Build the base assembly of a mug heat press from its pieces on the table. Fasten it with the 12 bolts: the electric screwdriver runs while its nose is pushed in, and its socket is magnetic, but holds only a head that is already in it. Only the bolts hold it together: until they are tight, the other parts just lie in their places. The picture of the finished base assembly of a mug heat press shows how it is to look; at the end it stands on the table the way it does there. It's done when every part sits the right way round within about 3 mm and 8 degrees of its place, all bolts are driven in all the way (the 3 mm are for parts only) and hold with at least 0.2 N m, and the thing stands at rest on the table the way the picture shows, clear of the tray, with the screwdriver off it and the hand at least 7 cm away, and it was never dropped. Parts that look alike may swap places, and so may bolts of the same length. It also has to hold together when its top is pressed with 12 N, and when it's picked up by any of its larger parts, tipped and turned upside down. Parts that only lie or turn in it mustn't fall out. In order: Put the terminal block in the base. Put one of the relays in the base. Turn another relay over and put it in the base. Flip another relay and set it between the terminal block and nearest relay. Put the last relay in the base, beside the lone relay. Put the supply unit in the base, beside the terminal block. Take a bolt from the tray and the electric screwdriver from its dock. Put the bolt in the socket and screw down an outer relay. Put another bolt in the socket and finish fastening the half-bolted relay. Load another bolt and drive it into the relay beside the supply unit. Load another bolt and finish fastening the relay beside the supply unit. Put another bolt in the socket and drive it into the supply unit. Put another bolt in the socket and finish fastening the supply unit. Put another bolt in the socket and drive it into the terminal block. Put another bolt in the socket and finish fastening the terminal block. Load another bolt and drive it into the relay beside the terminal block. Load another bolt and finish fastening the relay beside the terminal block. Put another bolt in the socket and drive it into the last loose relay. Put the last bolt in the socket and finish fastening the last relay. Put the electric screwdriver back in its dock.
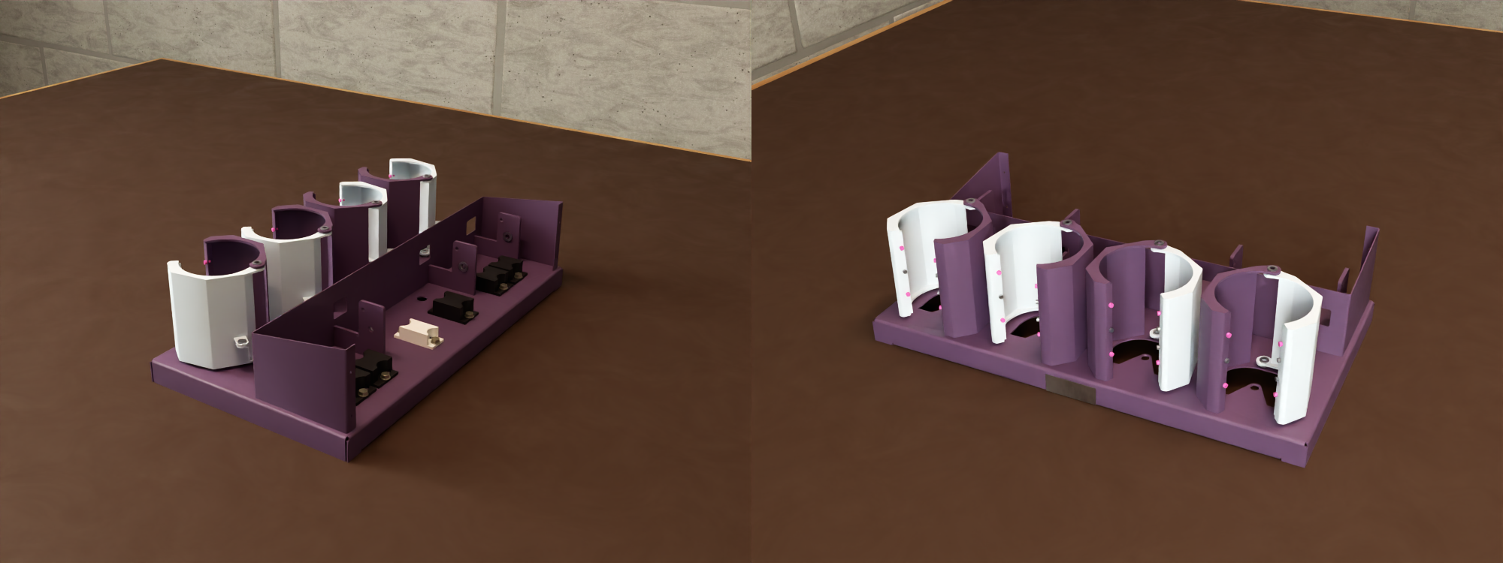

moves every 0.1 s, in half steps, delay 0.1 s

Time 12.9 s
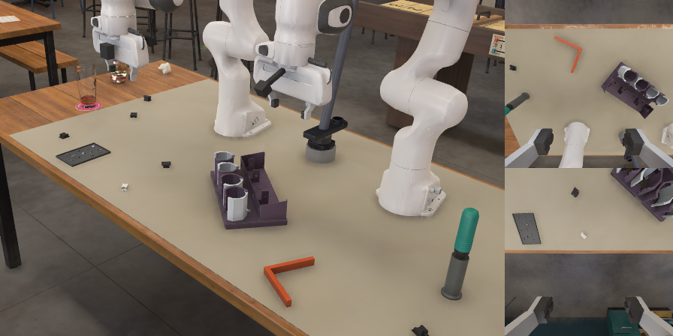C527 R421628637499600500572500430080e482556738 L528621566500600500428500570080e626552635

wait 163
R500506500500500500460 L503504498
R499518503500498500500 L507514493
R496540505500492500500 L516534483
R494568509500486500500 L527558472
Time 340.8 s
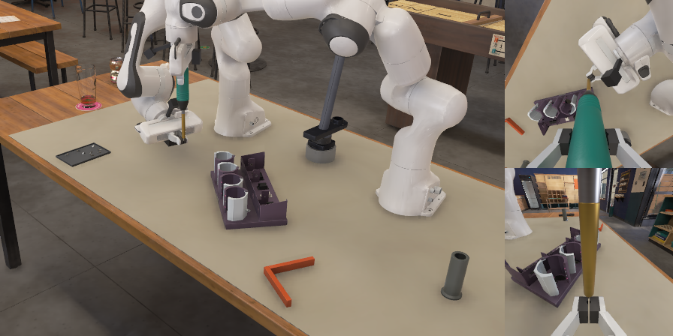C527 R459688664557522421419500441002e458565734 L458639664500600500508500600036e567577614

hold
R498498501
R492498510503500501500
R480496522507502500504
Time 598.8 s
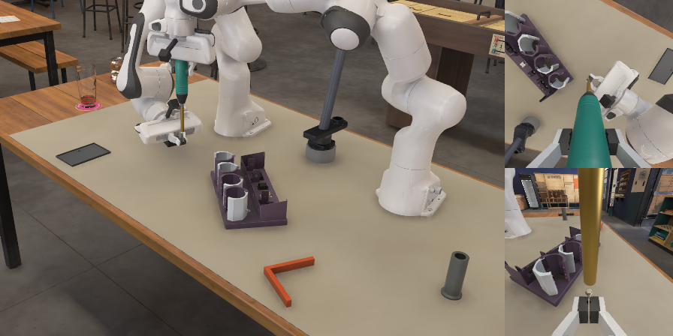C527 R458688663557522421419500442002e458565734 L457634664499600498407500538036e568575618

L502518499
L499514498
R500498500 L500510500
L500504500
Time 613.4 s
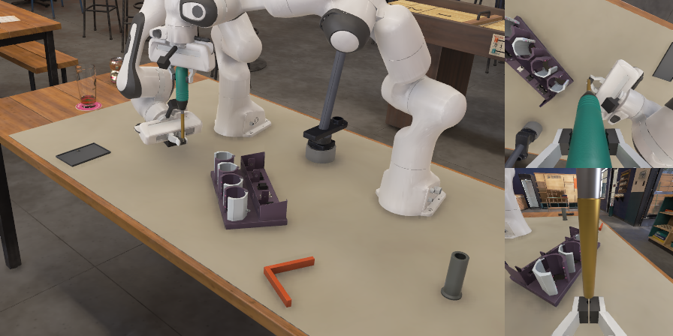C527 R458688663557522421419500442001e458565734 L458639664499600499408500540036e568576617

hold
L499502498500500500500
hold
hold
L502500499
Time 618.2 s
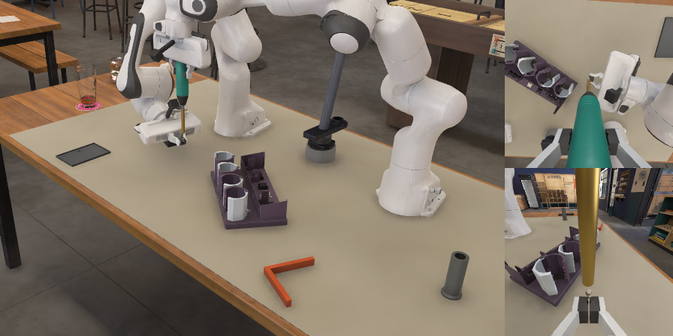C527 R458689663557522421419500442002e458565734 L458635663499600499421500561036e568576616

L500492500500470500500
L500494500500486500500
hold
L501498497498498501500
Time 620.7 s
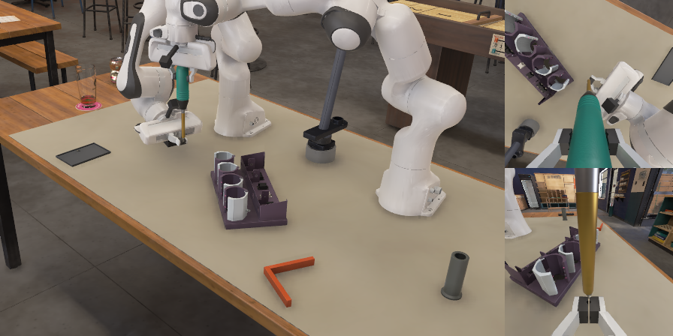C527 R458688663557522421419500442002e458565734 L458639664499600498408500538036e568575618

L498502501
L500500500
hold
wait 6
L500500500502502499500
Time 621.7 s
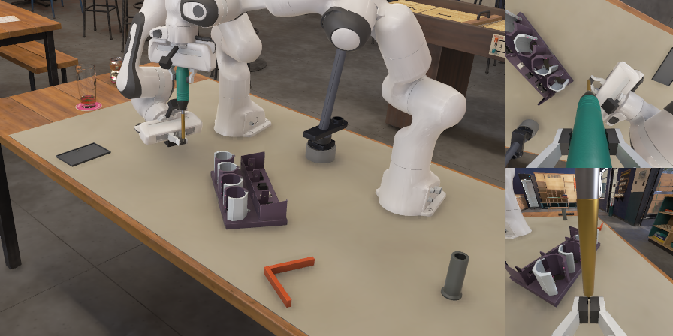C527 R458688663557522421419500442002e458565734 L458639664499600498408500538036e568575618

L500500500502522499500e495506489
L500502500500544500500
L500502500500554500500
L500502500500556500500
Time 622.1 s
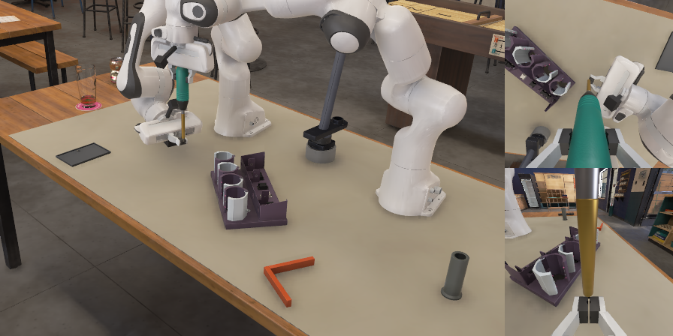C527 R458688663557522421419500442002e458565734 L458639664499600498421500562036e568576616

L500502500500556500500
L500502500500554500500e497508483
L501502502500554500500
L502502499502554499500
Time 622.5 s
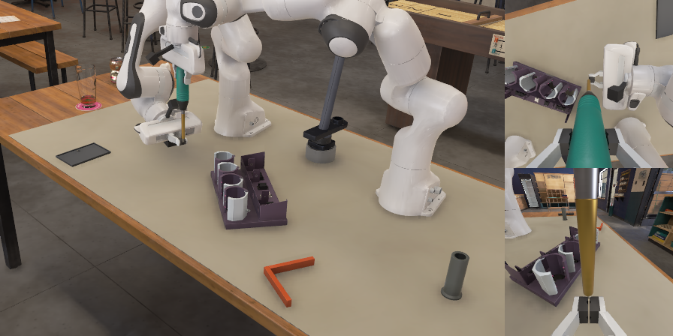C527 R458688663557522421419500442002e458565734 L458640664499600498453501588036e567578613

L502500499502556499500
L500500500502556499500
L500500500500554500500e495512484
L500502500501550502500
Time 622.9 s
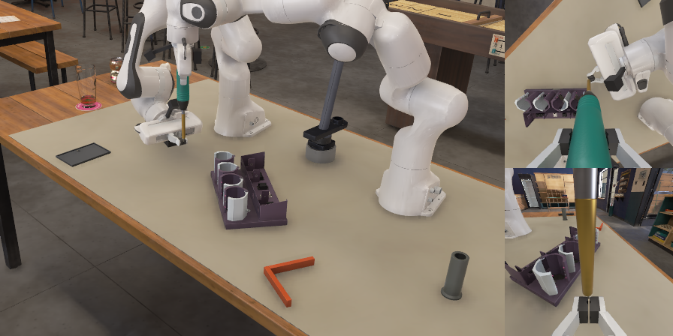C527 R458688663557522421419500442002e458565734 L458639664498600499494501600036e566579610

L500502500503532501500
hold
L498502501500500500500
hold
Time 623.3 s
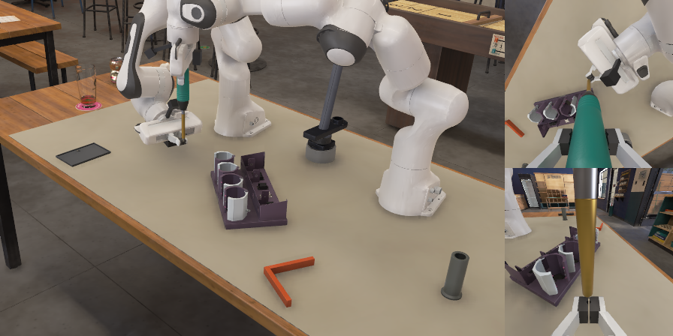C527 R458688663557522421419500442002e458565734 L458640664498600500508500600036e566580609

L500502500
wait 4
L500502500
hold
hold
L500500500
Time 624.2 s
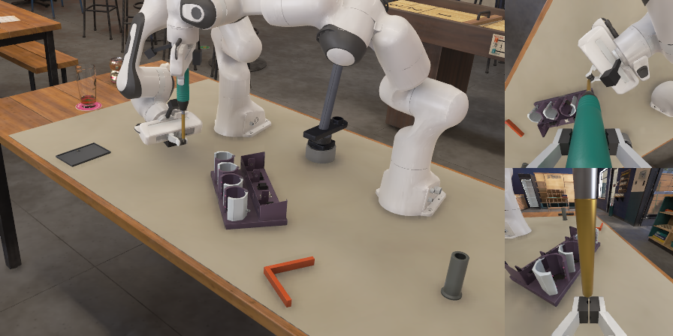C527 R458688663557522421419500442002e458565734 L458640664498600500508500600036e566580609

L497498499500492500500
L497498499500470500500
L500500500500450500500
L500500500500444500500
L500500500500446500500
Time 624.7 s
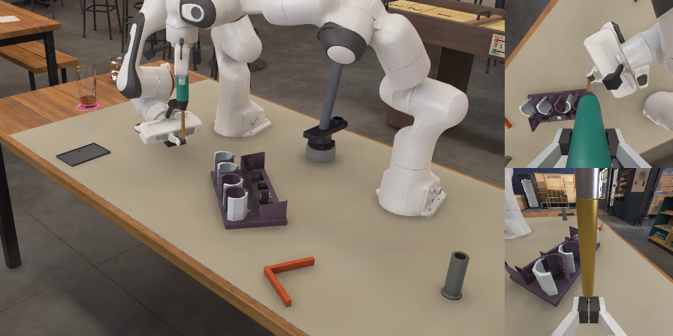C527 R458688663557522421419500442002e458565734 L458639664498600500482500598036e567578611

L500500500500446500500e501496509
L500500500498444501500
L500502500500444500500
L499500503500446500500
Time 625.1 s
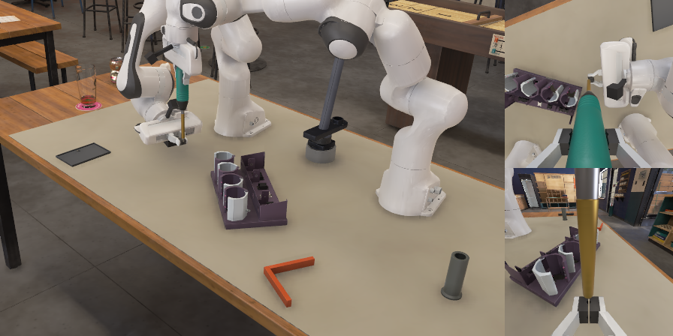C527 R458688663557522421419500442001e458565734 L458640664498600499448500585036e567577613

L498500501500446500500
L500500500500446500500
L500500500500446500500e500498507
L500502500500454500500
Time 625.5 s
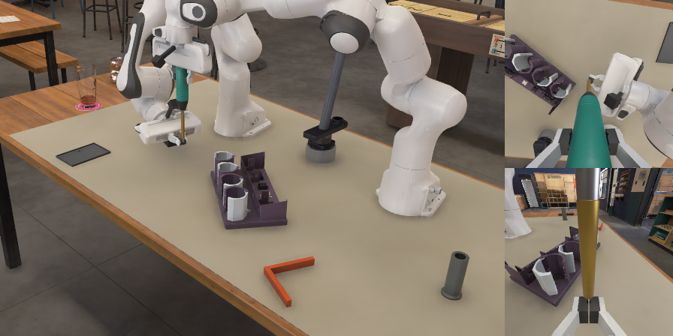C527 R458688663557522421419500442002e458565734 L458640664499600499418500557036e568576616

L500502500500476500500
L500502500500494500500
hold
hold
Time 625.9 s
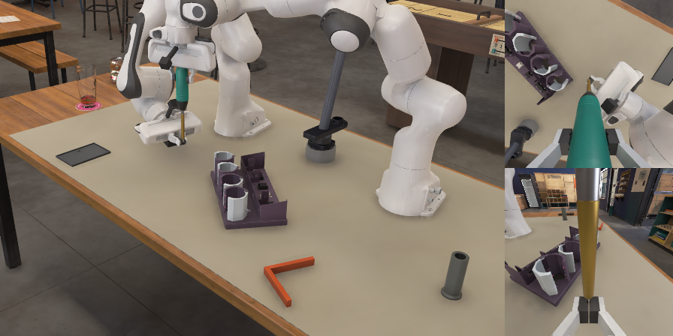C527 R458688663557522421419500442001e458565734 L458640664499600498408500538036e568576617

hold
hold
hold
hold
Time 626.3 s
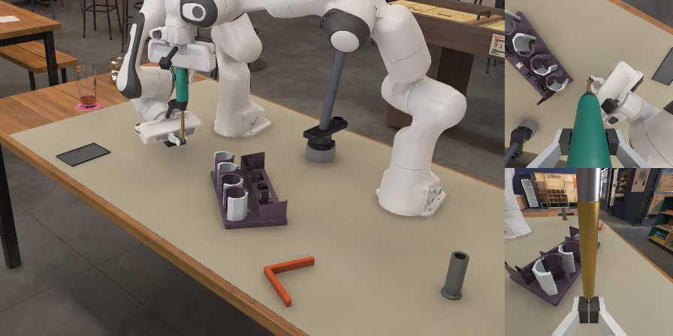C527 R458688663557522421419500442002e458565734 L458640664499600499408500538036e568576617

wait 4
L502500499
L502500499500512500500
L502500499499534498500
L500500500499550498500
L500500500500556500500
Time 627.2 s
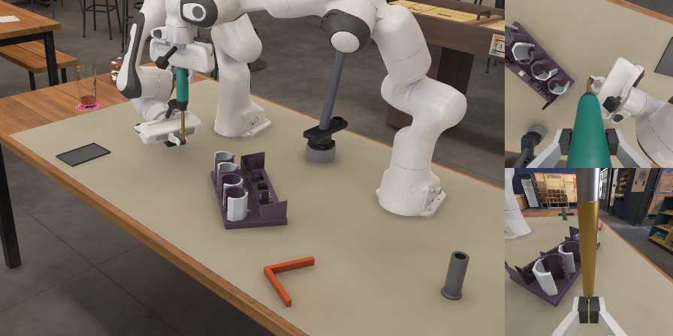C527 R458688663557522421419500442002e458565734 L458640663499600498418500558036e568576616

L500500500500556500500
L500500500500554500500e497510483
L500500500500554500500
L500500500502554499500
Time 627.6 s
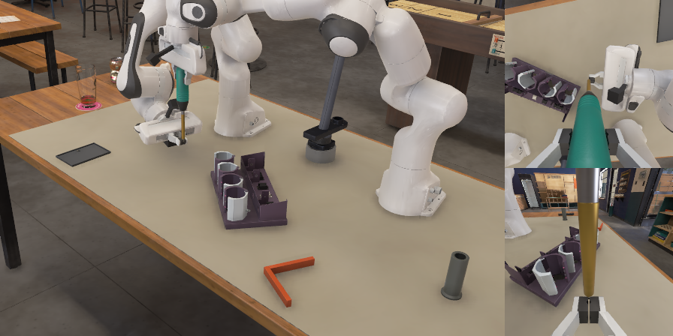C527 R458688663557522421419500442002e458565734 L458640664499600498444501583036e567577614

L500500500502554499500
L501500502500556500500
L501500502501556502500
L500502500501554502500e496512482
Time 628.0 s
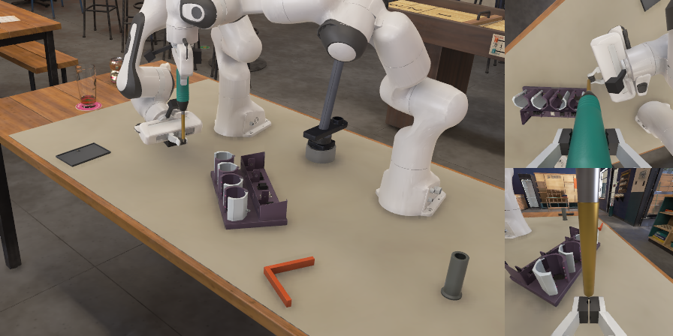C527 R458688663557522421419500442002e458565734 L458640664498600499483501599036e567579611

L500502500502542499500
L500502500502520499500
L499502498
hold
